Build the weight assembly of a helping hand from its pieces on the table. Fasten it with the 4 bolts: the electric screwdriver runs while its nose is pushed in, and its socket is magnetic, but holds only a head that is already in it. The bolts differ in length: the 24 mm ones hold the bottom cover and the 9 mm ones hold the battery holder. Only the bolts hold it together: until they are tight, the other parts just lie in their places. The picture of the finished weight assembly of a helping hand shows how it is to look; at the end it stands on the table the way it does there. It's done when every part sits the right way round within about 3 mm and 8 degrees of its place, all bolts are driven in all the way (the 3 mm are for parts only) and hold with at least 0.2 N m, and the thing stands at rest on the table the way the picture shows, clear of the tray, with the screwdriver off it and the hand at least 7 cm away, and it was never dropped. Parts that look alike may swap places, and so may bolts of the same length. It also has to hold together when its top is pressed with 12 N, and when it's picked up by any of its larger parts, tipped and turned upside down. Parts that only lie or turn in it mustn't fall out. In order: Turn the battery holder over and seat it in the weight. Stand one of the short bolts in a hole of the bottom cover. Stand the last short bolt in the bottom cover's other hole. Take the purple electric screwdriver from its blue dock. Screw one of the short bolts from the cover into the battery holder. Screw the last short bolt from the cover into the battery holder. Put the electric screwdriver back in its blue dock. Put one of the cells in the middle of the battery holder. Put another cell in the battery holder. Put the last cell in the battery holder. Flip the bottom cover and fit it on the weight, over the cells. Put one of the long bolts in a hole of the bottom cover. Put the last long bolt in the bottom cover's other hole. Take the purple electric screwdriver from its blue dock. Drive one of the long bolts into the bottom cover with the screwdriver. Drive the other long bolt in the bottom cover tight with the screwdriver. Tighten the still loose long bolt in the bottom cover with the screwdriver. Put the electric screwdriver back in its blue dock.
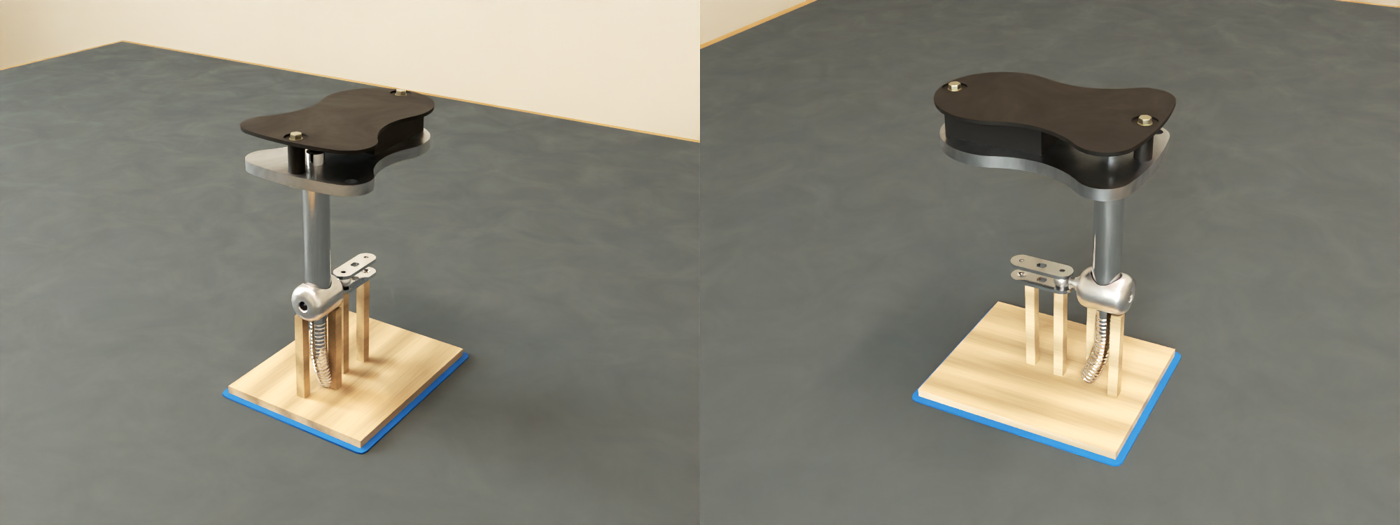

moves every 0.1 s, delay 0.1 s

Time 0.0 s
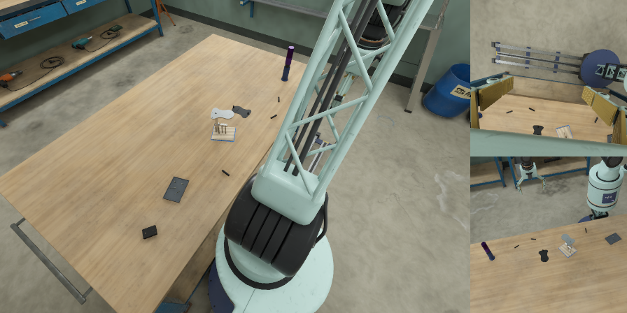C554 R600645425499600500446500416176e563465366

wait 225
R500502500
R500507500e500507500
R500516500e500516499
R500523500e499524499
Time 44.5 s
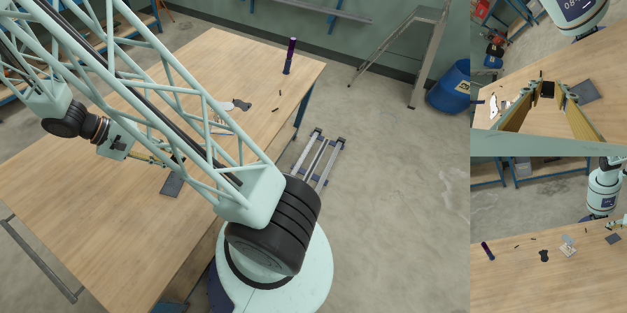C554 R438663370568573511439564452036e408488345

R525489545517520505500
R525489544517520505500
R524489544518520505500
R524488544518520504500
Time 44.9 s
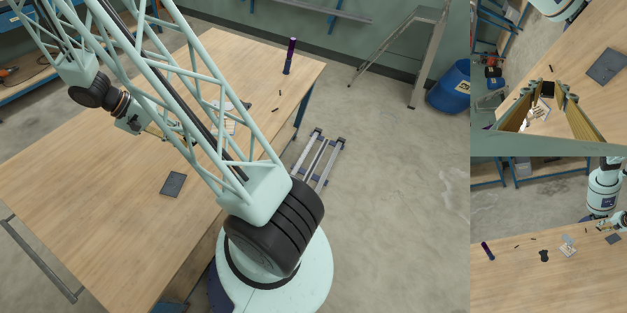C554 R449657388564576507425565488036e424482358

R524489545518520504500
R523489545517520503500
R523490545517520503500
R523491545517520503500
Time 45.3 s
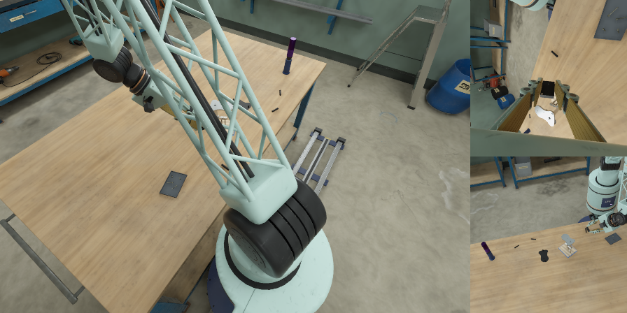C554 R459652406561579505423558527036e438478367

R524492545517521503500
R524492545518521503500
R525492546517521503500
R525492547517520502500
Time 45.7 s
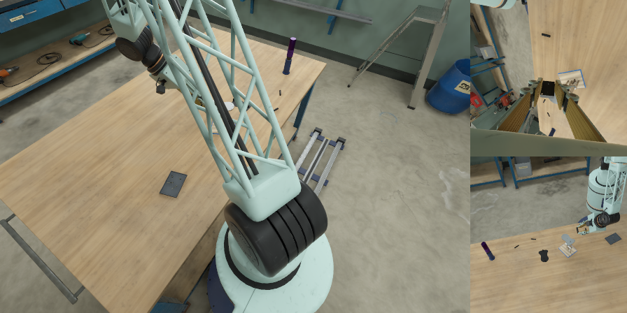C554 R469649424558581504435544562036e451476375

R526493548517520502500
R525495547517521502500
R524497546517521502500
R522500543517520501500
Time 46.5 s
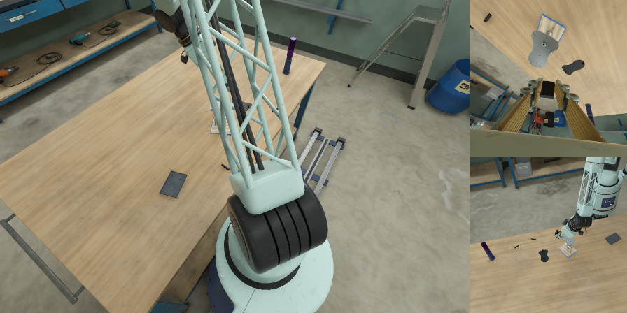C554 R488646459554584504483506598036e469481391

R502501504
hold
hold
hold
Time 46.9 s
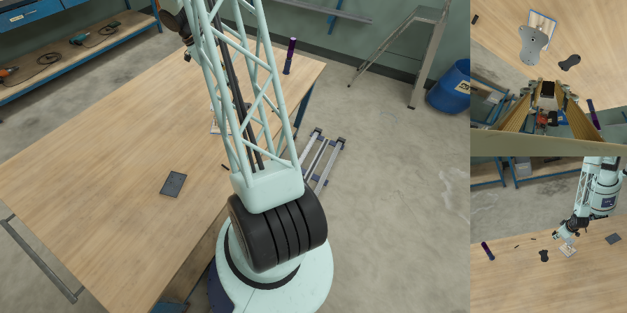C554 R490647462555584506488500599036e470482392

B500501500
B500509500
B500523500
B501538501
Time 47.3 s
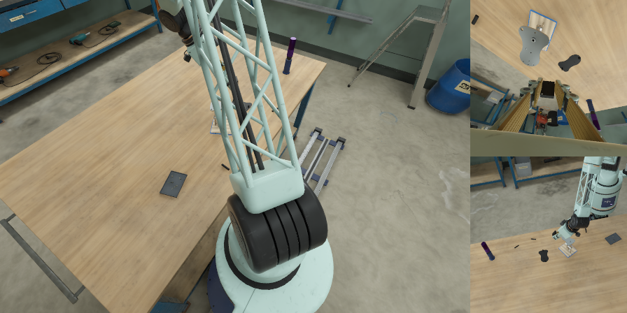C554 R489647462555584506488501599036e470482391

B501544501
B500540501
B500527500
hold
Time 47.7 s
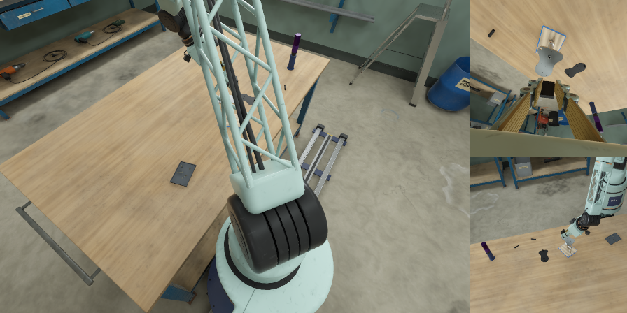C554 R489647462555583506488500599036e469482390

R501501502
hold
hold
hold
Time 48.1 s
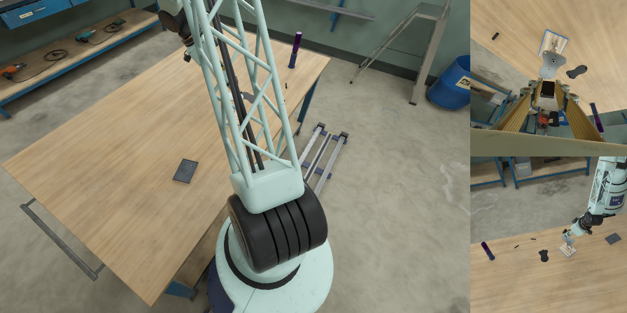C554 R489647462555584506488501599036e470482392

hold
hold
hold
hold
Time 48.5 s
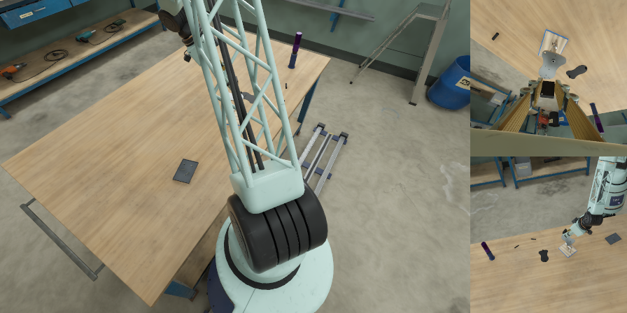C554 R489647462555583506488501599036e470482392

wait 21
R500501500
R500504499
R501508498
R501512497
R501515497
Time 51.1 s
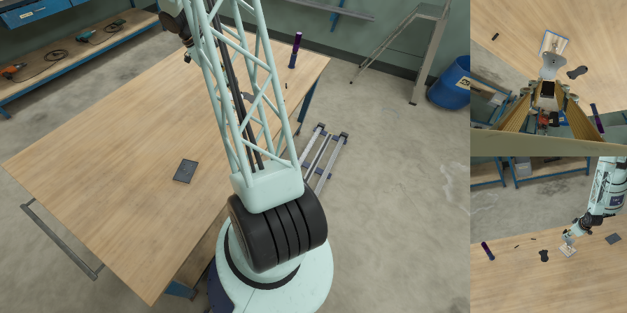C554 R489648462555583506488501599036e470483393

R501516497
R501515497
R500512498
R500508499
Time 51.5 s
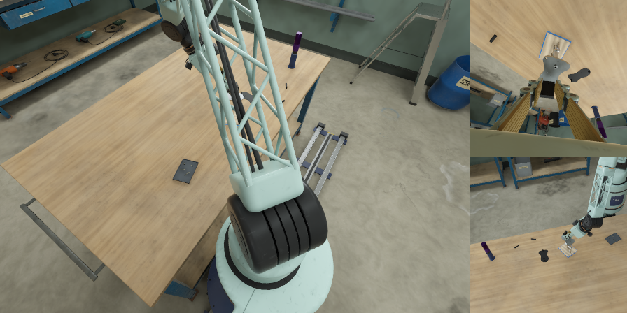C554 R490655460555583506488501599036e468486396

R500506499
R500504500
R500503500
R500502500
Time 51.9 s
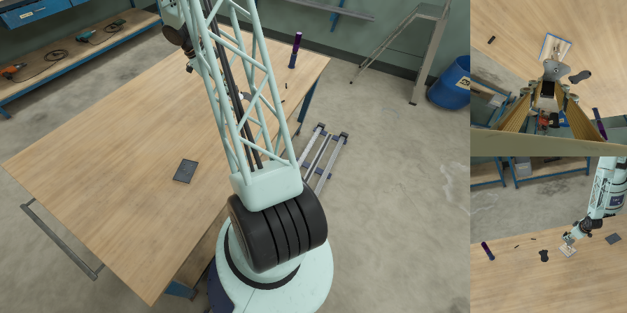C554 R490658460555583506488501599036e468488397

hold
hold
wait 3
R500502500500500501516
hold
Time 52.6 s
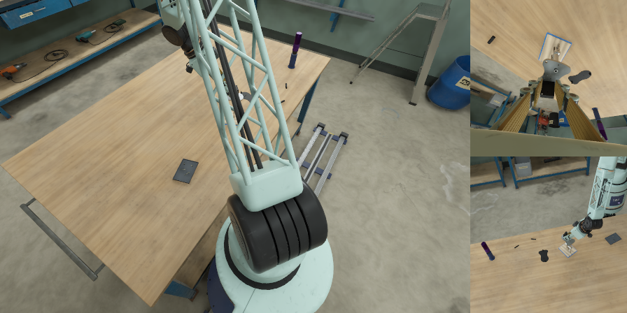C554 R490658460555583506487501599036e467488397

hold
hold
hold
hold
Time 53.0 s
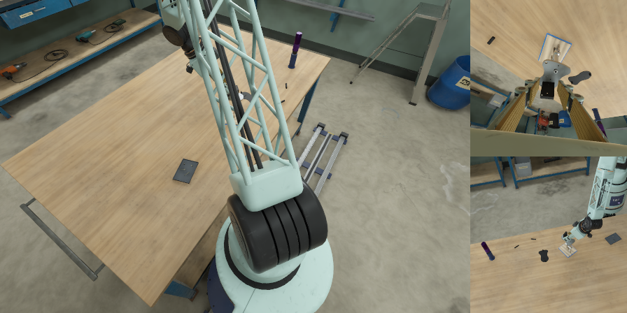C554 R490659460555584506487501599052e468488397

hold
hold
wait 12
R502499500500499503500
R504498500499497508500
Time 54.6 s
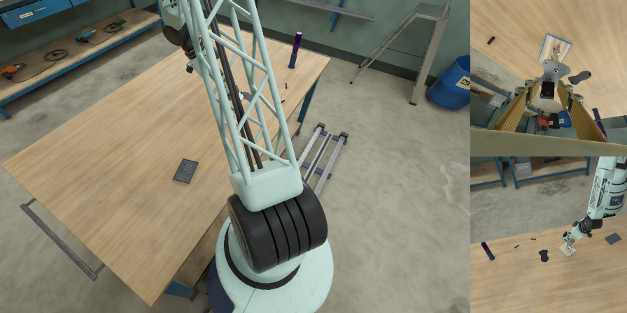C554 R490659460554584506487501599052e468488397

R506496500498496513500
R505495500497497517500
R505496501497498520500
R506496501497499521500
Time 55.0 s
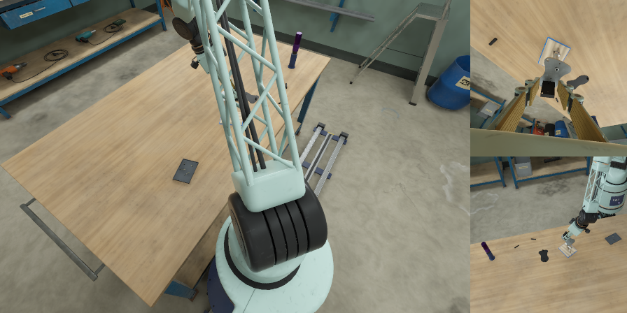C554 R492658460541591506483501599052e477482394

R506497502496500521500
R505496502496500520500
R504497502496500520500
R504498501496500520500
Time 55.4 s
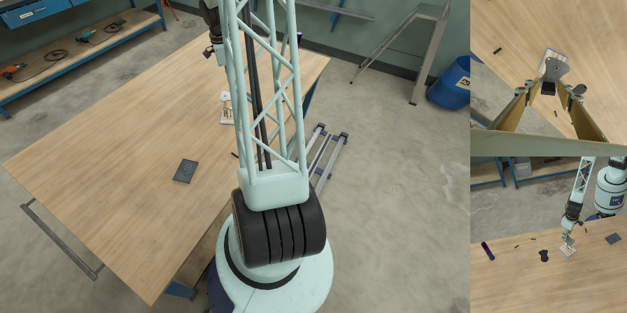C554 R494656460516599502482501598052e493476393

R505499502496500521500
R506499501496500522500
R506499502496501522500
R505500502496501522500
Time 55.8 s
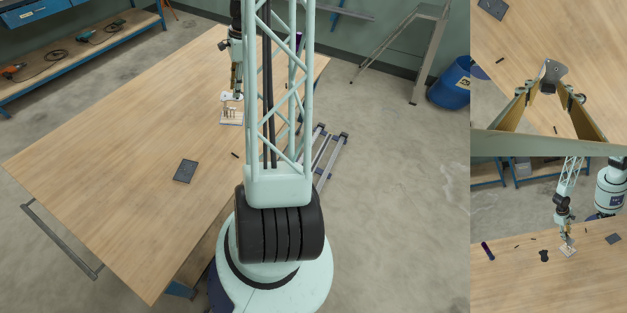C554 R496656461489599497481501598052e508477395

R505501503496500522500
R506501502497500523500
R505501502497500523500
R505502502496501523500
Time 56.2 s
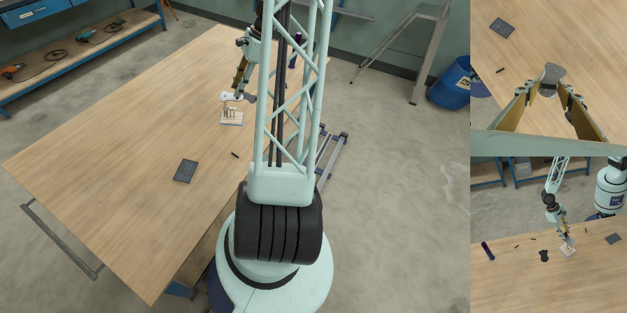C554 R498656461462592492481501598052e524483400

R504502502496501522500
R504502502497500522500
R503503501497500522500
R503504500496501523500
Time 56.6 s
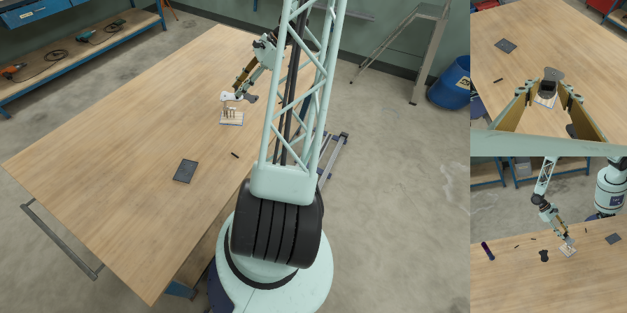C554 R500656462440579488482501598052e539494408

R504503500496501523500
R504503501496500523500
R503504501496500522500
R502506501496501522500
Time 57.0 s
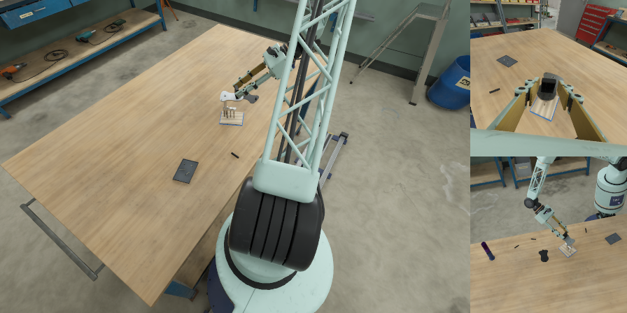C554 R502658462418555484481500598052e553511417

R502505500496501522500
R502506501496501523500
R501506501496501522500
R501505500496501521500
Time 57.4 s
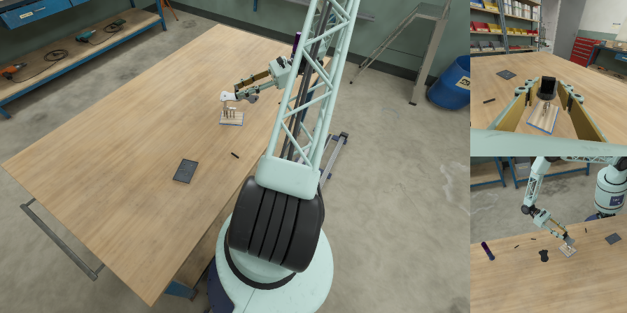C554 R502660463406529482481500598052e563532426

R501504499497500518500
R501504500498501515500
R500502500498501511500
hold
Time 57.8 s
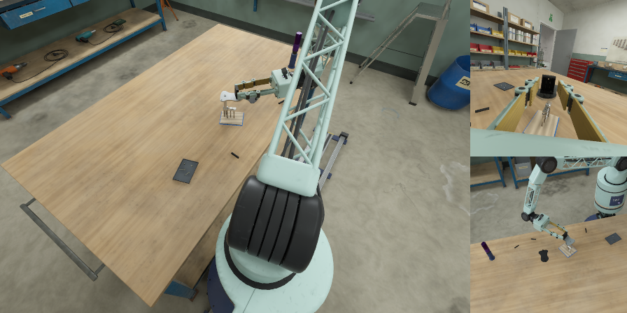C554 R503662463402506481481500598052e567551431

hold
R500500499500500501472
R500501500500500500500
R500501500
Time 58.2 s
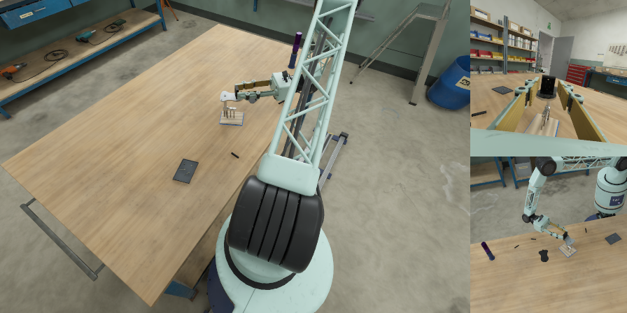C554 R503662463402501481481500598052e568555432

hold
hold
hold
hold
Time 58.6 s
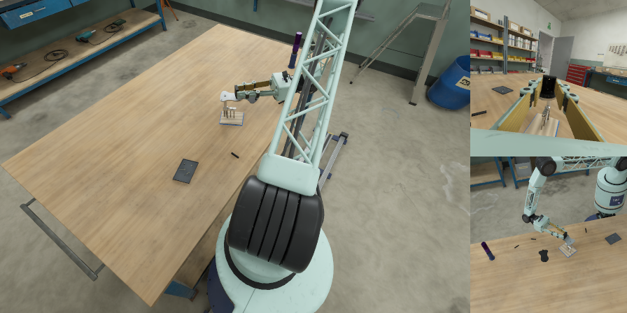C554 R503662463402501481481500598036e568555432

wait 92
R500499500
R500497500500500498500
R500494500500501495500
R500491500501502491500
R500490500501502487500
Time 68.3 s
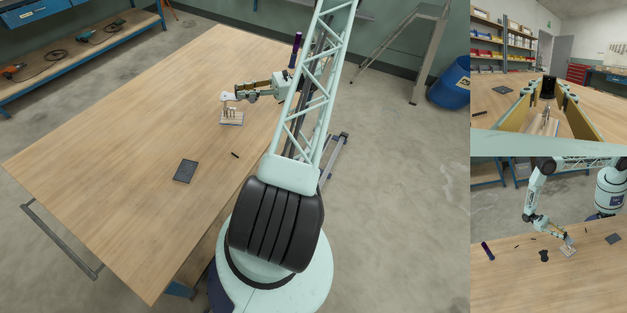C554 R503661463402503482482501598035e568552431

R500490500501501483500
R500491501500501480500
R500490500501502479500
R500490500501502478500
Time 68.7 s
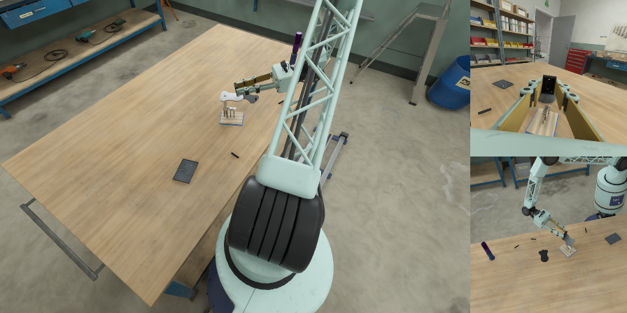C554 R503657463404523486486503599035e565533425

R499490500501502478500
R498490500501502478500
R498491499501502479500
R497491499501502479500
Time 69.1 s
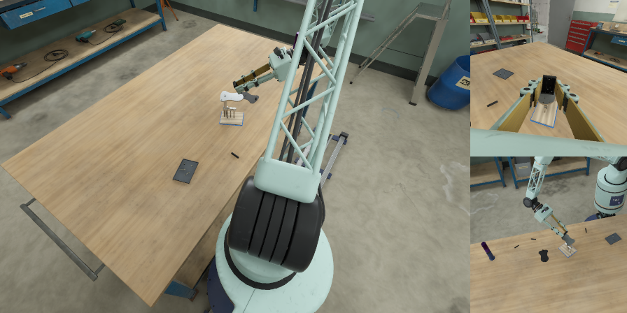C554 R502653463414549490491505599035e556510415

R496491500500502479500
R495492500500502479500
R494493499501502478500
R493496499501502478500
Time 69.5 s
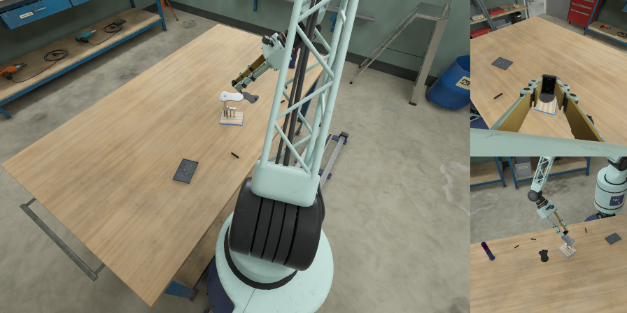C554 R501649462430571493497506600035e544492405

R493499499500503479500
R494503499500503479500
R494505499501502479500
R495506499501502478500
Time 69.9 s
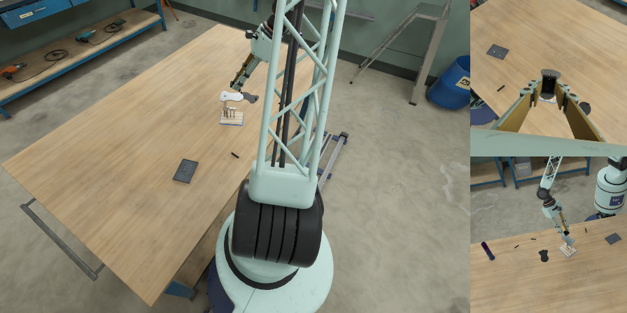C554 R498649462452588496503506600035e529480397

R496508499500503479500
R498509499500503479500
R499509500501502480500
R498508500501502481500
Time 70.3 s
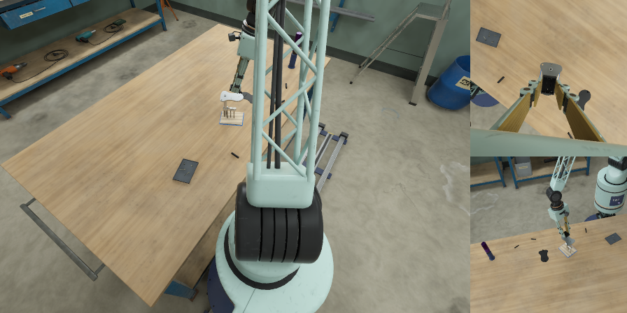C554 R497652461478598498508504600035e514475393

R498507499501502485500
R499505499500501489500
R500503499500500494500
hold
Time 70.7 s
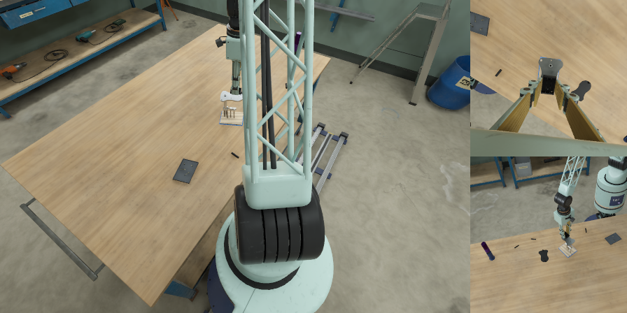C554 R496654461497600500511501599035e504475392

hold
R500500499
hold
hold
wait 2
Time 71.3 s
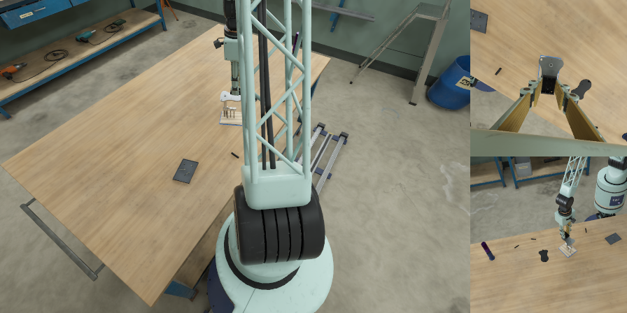C554 R496655461500600500511500599035e503475393

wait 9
R500503500
R500506500500501500500
R500509500
R500510500
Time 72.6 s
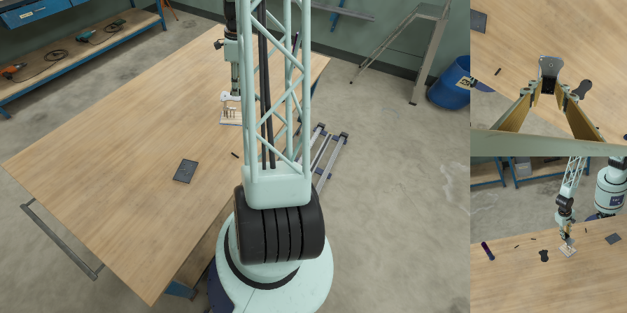C554 R496656461500600499512501599035e503476393

R500510500
R500509501
R500506500
R500504500
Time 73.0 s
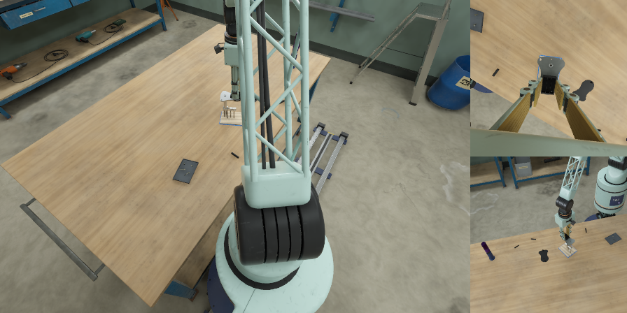C554 R496660461500600499512501599035e502478396

R500502500
R500502500
hold
hold
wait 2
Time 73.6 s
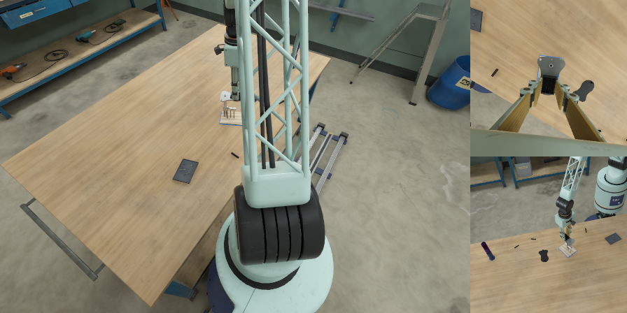C554 R496661461500600500512500599035e502479396

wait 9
R500502500500500500515
R500502500500500500514
hold
hold
hold
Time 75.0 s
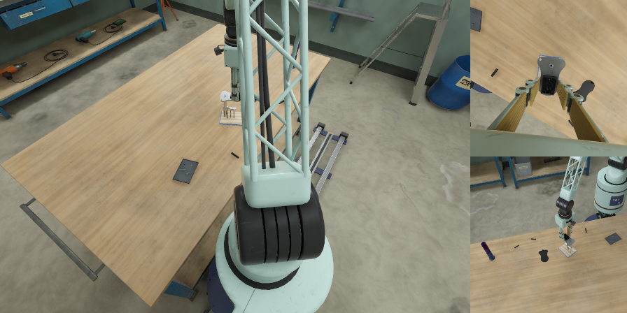C554 R496662461501600500512500599050e502479397

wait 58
R500495500
R500487500500500500490
R500480500
R500477500
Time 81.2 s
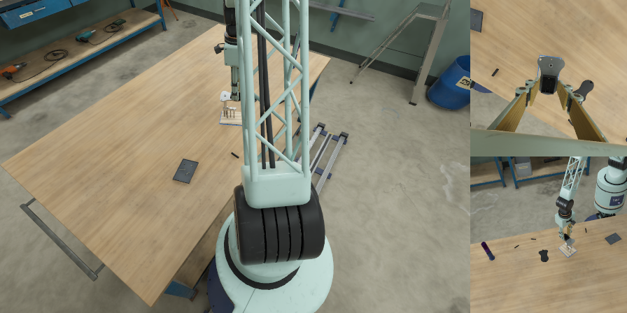C554 R496659461500600500512500599050e502478395

R500483500
R500491500
hold
hold
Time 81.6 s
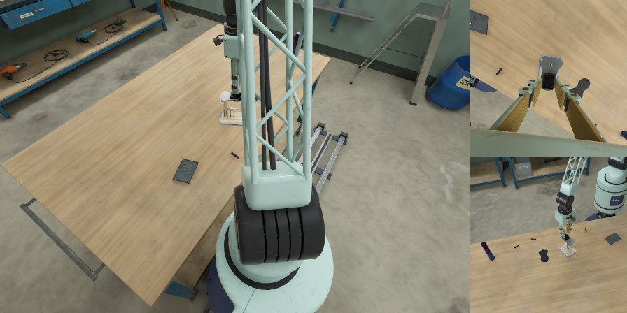C554 R496652461500600500512500599040e503474391

hold
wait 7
B500504500
B500512500
B500521500
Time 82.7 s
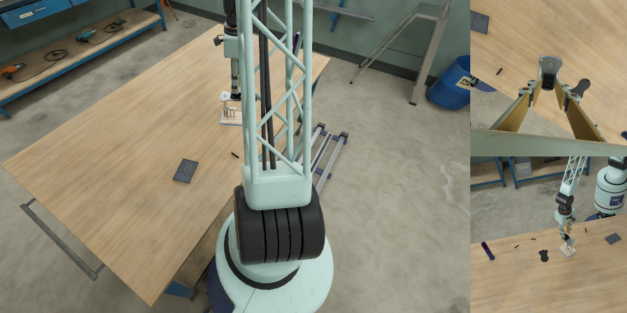C554 R496652461500600500512500599040e503474391

B501529500
B501536500
B500543500
B501550499
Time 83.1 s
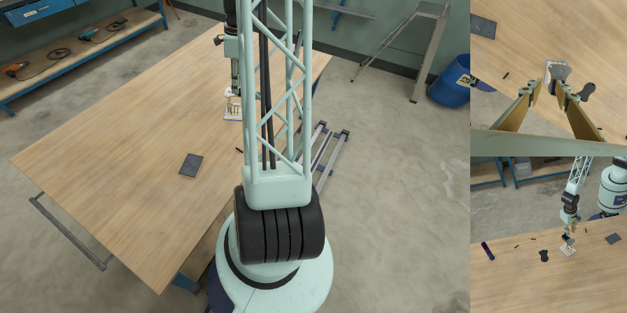C554 R496652461500600500512500599040e502474389

B501556499
B501560500
B501564500
B501567500
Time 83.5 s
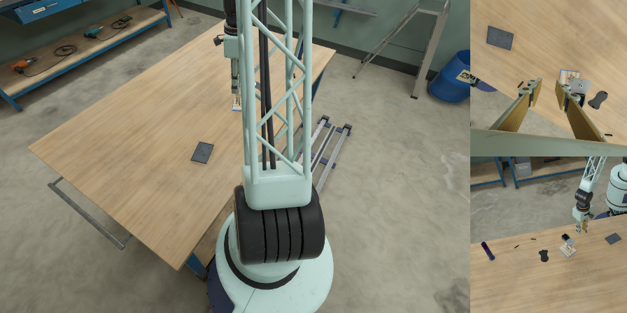C554 R496652461500600500512500599040e502474391

B501569499
B501569499
B501569500
B501569500
